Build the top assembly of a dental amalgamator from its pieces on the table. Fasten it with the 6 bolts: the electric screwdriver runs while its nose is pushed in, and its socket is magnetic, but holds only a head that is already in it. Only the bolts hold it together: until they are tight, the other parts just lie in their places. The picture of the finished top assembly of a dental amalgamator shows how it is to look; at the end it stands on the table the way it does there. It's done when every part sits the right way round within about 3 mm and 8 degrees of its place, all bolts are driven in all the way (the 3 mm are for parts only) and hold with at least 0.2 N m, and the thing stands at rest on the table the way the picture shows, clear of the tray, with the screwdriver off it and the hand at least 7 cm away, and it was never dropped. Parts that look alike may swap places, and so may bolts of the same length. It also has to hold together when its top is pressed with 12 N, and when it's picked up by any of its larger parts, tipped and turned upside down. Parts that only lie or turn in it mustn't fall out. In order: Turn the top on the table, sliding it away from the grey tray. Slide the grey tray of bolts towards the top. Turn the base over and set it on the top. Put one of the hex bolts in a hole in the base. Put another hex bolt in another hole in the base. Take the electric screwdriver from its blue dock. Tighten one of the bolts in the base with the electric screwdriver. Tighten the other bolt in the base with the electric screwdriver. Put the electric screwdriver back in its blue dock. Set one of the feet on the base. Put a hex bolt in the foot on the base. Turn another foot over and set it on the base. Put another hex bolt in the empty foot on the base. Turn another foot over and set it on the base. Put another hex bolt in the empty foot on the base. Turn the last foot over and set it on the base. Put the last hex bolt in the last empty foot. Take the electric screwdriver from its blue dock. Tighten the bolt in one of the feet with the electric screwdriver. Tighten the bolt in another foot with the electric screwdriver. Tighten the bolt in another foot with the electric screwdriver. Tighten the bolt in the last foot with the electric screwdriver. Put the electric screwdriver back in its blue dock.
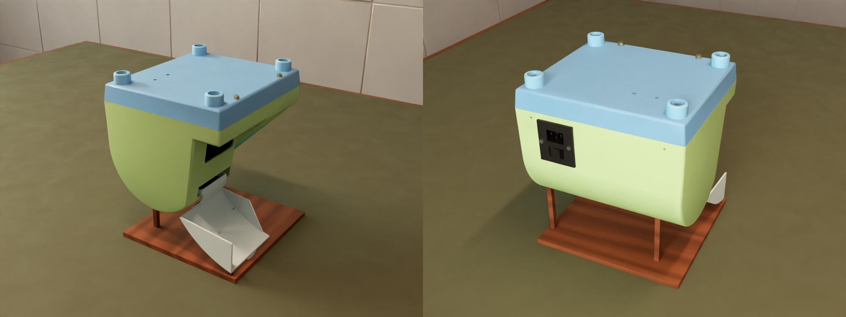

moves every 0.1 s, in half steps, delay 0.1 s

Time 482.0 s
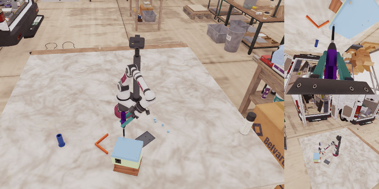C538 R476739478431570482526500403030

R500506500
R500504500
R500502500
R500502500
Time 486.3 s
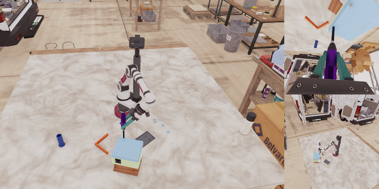C538 R476743478431570481526500403030

hold
hold
R500506500
hold
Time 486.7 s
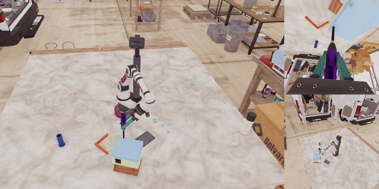C538 R476743477431570482526500403030

hold
R498504501
hold
hold
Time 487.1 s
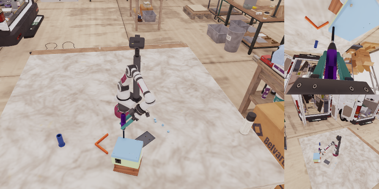C538 R476743478431570481526500403030

R499506498
hold
hold
hold
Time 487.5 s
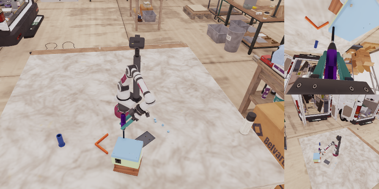C538 R476743477431570482526500403030

hold
R500506500
hold
hold
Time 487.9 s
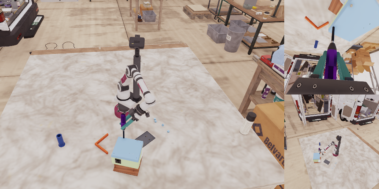C538 R476743477431570481526500403030

hold
hold
hold
hold
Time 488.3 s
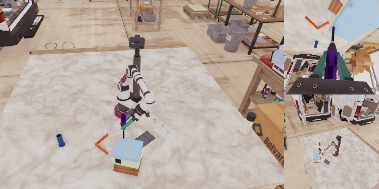C538 R476743477431570481526500403030

hold
hold
hold
hold
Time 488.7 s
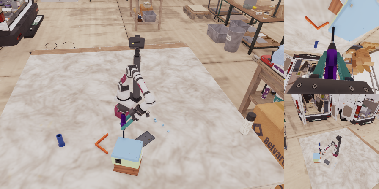C538 R476743477431570481526500403030

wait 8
R499500498
R499496498
R500496500
hold
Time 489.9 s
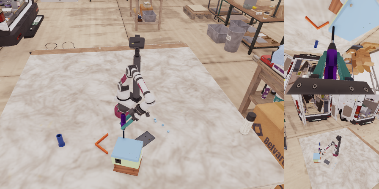C538 R476743477431570482526500403030

hold
hold
hold
hold
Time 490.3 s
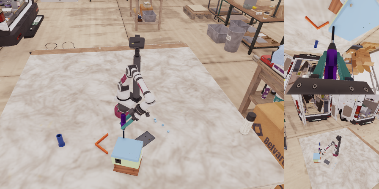C538 R476743477431570482526500403030

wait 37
R501500502497500499500
R500500504496500500500
R499500507493500499500
R498500510490500498500
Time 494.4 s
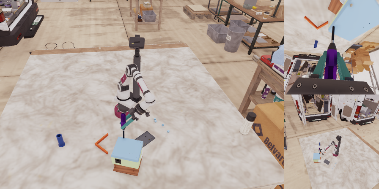C538 R476743478431569480526498404030

R499500512488500499500
R498500514487502500500
R497502517486502498500
R496502520483502497500
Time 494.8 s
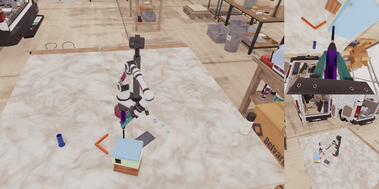C538 R475743481432568473526488404030

R497504521483502497500
R498504519484502499500
R498502519484500499500
R498502519486500498500
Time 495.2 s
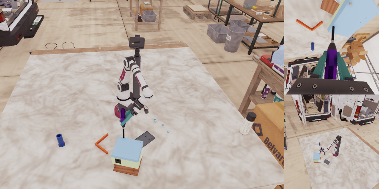C538 R475743485433565463526474407030

R497502517486502498500
R499502516488502497500
R500498513488502499500
R500496509491502500500
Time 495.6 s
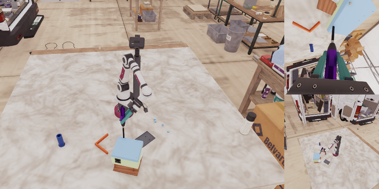C538 R474744488434561456525463411030

R500490504493500499500
R501486502
R506474499
R514466492504500500500
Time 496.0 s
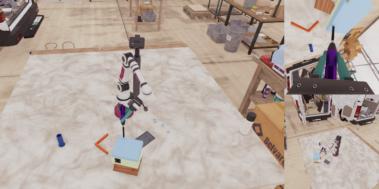C538 R474742489435560454525459412030

R526464479514500502500
R536470468522500505500
R546476461527500505500
R551486459528500505500
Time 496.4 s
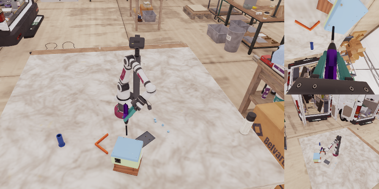C538 R481735484433564462525472407030

R552492461527498505500
R548496465524498504500
R539500469520498504500
R532504474515498504500
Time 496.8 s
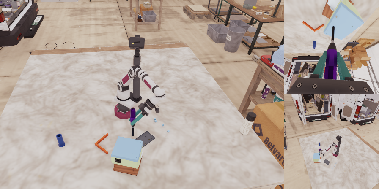C538 R492734477432569476525492404030

R524504480511500504500
R517504485508500503500
R516508491
R511510495
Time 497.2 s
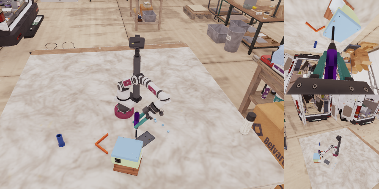C538 R497735473430569482526500403030

R505506497500500500500
hold
hold
hold
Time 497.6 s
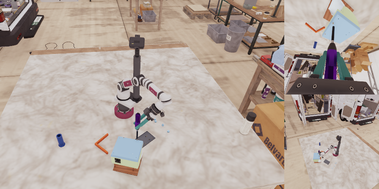C538 R498736472430569482526501403030

hold
hold
hold
hold
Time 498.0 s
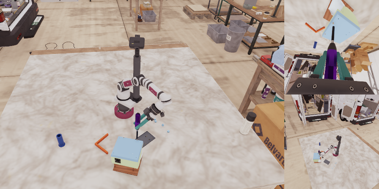C538 R498736472430569482526500403030

hold
hold
hold
hold
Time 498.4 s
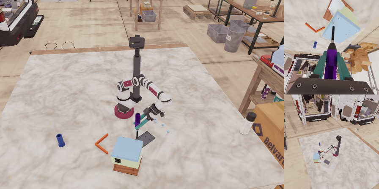C538 R498736472430569482526500403030

hold
hold
hold
hold
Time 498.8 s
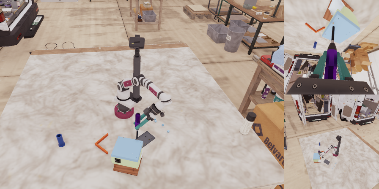C538 R498736472430569482526500403030

hold
hold
hold
hold
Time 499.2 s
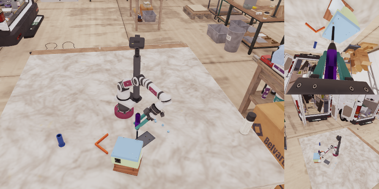C538 R498736472430569482526500403030

hold
hold
hold
hold
